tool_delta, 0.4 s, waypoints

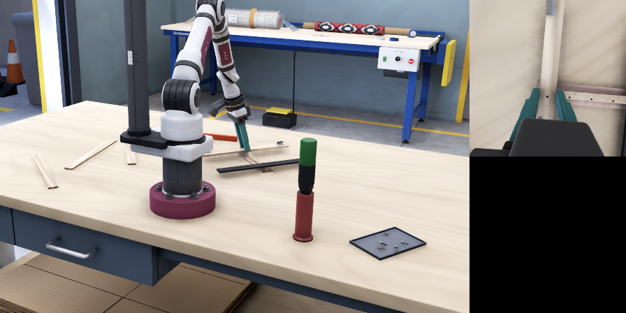R 43 566 1787, 24 97 9, 39 -1 -92, 26. Camera 600, 1 32 95, 100 -2 0

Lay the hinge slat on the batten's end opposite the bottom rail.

R499500502500500500515
